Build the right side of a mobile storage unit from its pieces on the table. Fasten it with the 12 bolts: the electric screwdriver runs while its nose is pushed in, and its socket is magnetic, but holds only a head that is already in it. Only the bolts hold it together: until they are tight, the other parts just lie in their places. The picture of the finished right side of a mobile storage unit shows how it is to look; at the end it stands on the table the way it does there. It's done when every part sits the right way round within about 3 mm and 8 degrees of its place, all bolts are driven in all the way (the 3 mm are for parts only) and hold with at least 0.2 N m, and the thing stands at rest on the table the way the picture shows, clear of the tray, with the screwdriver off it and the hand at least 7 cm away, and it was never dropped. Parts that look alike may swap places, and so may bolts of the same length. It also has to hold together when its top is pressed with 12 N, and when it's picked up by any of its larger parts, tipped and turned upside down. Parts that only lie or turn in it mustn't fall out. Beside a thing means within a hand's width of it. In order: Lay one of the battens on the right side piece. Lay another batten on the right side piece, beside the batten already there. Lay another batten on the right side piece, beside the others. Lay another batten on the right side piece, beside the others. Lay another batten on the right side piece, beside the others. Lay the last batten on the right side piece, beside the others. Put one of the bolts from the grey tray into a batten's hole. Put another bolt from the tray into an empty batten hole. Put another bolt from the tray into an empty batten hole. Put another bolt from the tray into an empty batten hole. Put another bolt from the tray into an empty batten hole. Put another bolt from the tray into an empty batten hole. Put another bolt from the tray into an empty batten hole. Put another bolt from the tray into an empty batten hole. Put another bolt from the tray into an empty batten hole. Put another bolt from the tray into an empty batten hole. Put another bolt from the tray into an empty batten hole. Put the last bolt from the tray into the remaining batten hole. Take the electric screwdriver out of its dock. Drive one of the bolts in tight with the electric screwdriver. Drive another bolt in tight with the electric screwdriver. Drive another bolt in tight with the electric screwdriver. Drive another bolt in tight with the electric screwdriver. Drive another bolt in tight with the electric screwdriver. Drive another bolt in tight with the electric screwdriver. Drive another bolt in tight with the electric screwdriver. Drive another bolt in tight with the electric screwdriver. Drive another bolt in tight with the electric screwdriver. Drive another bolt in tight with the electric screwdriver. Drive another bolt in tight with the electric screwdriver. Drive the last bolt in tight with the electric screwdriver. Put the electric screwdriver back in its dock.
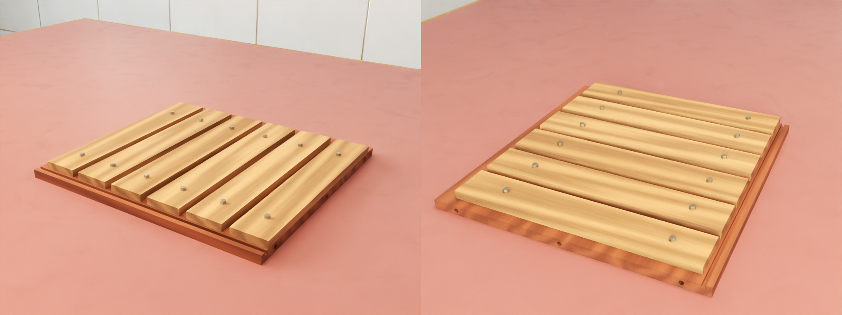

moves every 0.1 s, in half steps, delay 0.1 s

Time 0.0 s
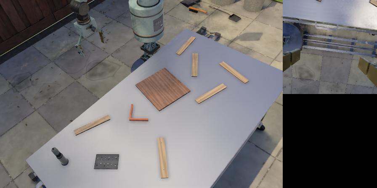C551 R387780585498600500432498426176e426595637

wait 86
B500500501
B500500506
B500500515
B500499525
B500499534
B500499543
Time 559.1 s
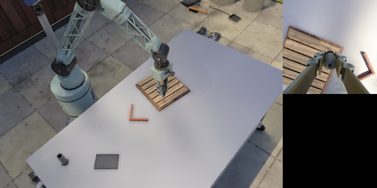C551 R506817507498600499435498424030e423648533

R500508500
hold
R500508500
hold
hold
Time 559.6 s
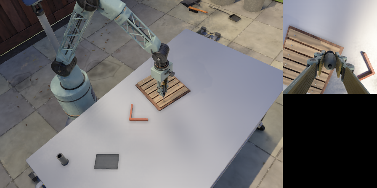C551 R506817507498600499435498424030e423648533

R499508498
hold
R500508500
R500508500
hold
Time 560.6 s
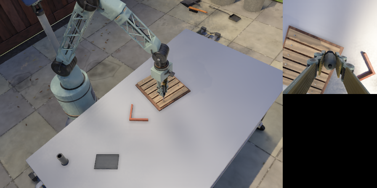C551 R506817507499600499435498424030e423648533

R500508500
hold
hold
hold
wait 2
R500510500
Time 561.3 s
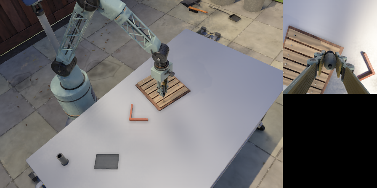C551 R506817507498600499435498424030e423648533

hold
hold
hold
hold
hold
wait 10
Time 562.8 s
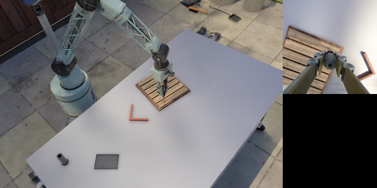C551 R506817507498600499435498424030e423648533

hold
hold
hold
hold
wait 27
R500502500
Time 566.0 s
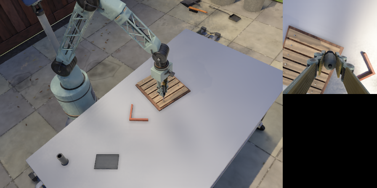C551 R506817507498600499435498424030e423648533

R500494500
R500488500
R499486502
R491476513
R481470526
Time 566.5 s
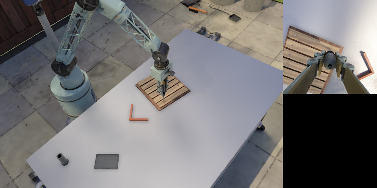C551 R506815507498600499435498424030e422647533

R473476537
R471486544
R475500536
R484512523502500501500
R492512509
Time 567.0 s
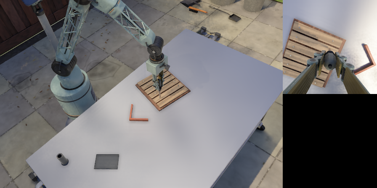C551 R500812517499600498435498424030e415642539

hold
hold
hold
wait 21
R499498502
hold
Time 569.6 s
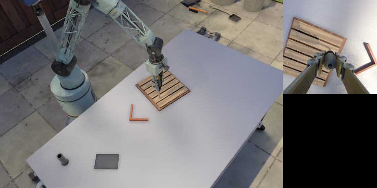C551 R499813517499600499435499424030e416643539

hold
hold
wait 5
R498500501
R498504501
R498508501
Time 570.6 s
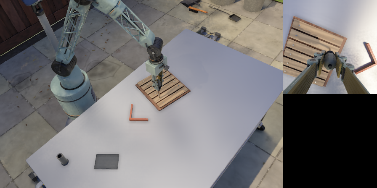C551 R499814518499600499435499424030e416643539

R500510500
R500512500
R500514500
R500510500
hold
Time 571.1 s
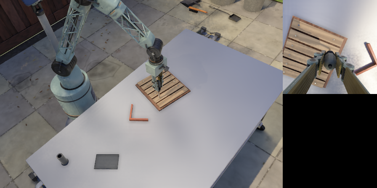C551 R499815518498600500435499424030e417643539

hold
R498508501
hold
R500508500
R500508500
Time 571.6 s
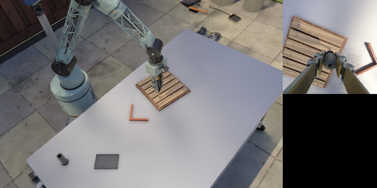C551 R499816518499600499435499424030e417643538

hold
R500508500
R500508500
R500510500
hold
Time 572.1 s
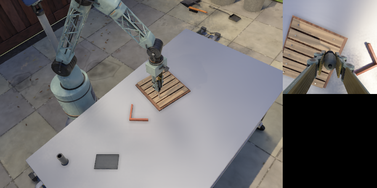C551 R499816518499600499435499424030e417644538

hold
hold
hold
hold
R500510500
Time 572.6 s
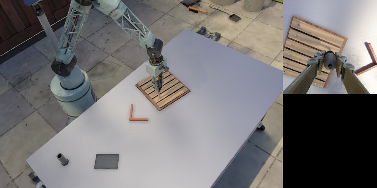C551 R499816518499600499435499424030e418644538

hold
R500508500
hold
hold
R500510500
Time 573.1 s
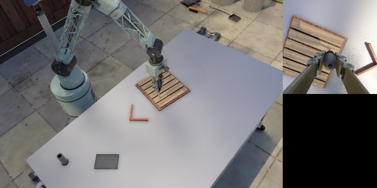C551 R499817518499600499435499424030e418644538

hold
R500508500
hold
hold
R500510500
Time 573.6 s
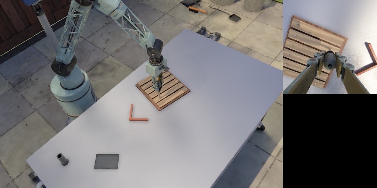C551 R499817518499600499435499424030e418644538

hold
R500508500
hold
hold
R500510500
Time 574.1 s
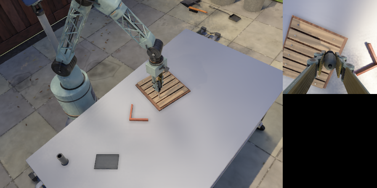C551 R499817518499600499435499424030e418644538

hold
hold
hold
hold
hold
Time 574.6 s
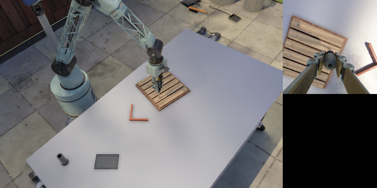C551 R499817518499600499435499424030e418644538

hold
R500510500
hold
hold
hold
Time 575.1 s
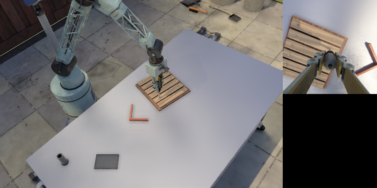C551 R499817518499600499435499424030e418644538

hold
hold
hold
R500510500
hold
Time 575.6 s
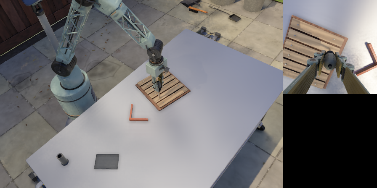C551 R499817518499600499435499424030e418644538

hold
hold
hold
hold
R500510500
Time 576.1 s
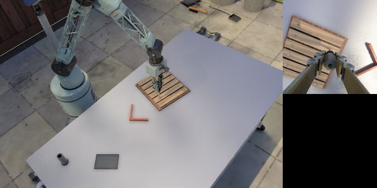C551 R499817518499600499436498423031e418644538

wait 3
R500512500
hold
R500510500
hold
hold
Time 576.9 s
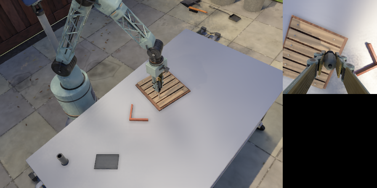C551 R499817518499600499435498424031e418644538

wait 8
R498508501
R498500499
R498492499
R499486498
R495482505
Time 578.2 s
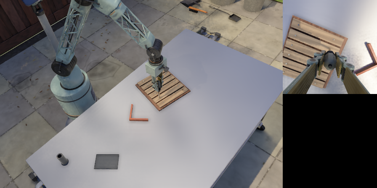C551 R499816518499600500435499424031e417644538

R485472521
R477472536
R472480541
R474494539501500502500
R481506528
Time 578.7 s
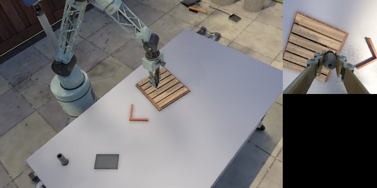C551 R494811525500600498435498424031e411640543

R488512518
hold
hold
hold
hold
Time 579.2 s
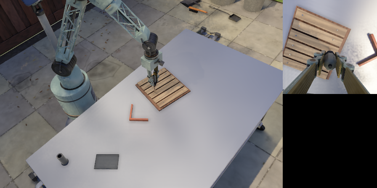C551 R492813528498600499435498424031e411639544

hold
hold
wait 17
R499500502
R499502502
hold
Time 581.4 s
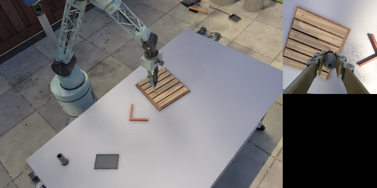C551 R492813528498600499435498424031e411639544

hold
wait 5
R501502502
R501506504
R501510502
R500510500
